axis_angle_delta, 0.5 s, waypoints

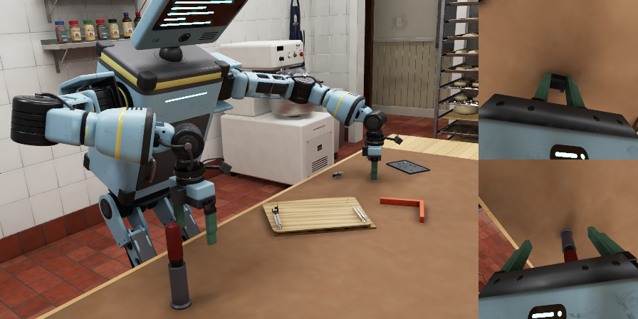R 482 -298 912, 0 0 -100, 99 -14 0, 110. L 483 620 774, 0 0 -100, 41 -91 0, 28. Base. Camera 1190 -922 1352, -64 71 -29, 75 65 -6

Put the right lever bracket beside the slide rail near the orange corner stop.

right position: 0.0 0.9 0.3; rotation: 0.66 0.26 -0.71 1.4; gripper: 10.4
left position: 0.0 0.1 0.9; gripper: 0.0
base: 0.0 0.0 0.0
